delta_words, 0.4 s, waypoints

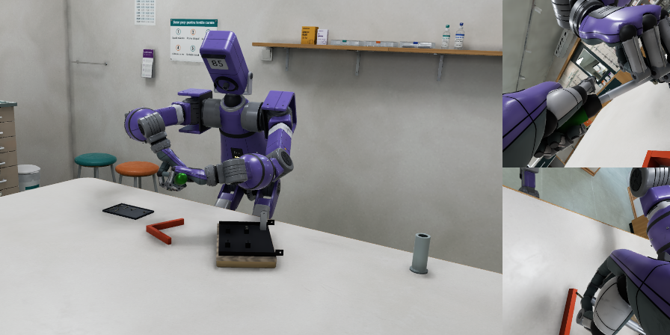R -245 458 1552, -16 93 -34, 93 26 27, 0, tips 19 41 106, 19 53 107, 6 45 63, -10 43 56. L -239 434 1433, -65 74 -19, 76 64 -12, 0, tips 65 -96 79, 21 -31 72, 5 -28 60, -11 -25 56. Base. Camera 1324, 1 23 97, 100 -4 0

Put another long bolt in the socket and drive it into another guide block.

R left 2 away 5 tipaway 0t499508495i502493496m500500500r500500501 L left 1 down 3 away 1 tipnear 1t500500501i500500494m500496498r499496495
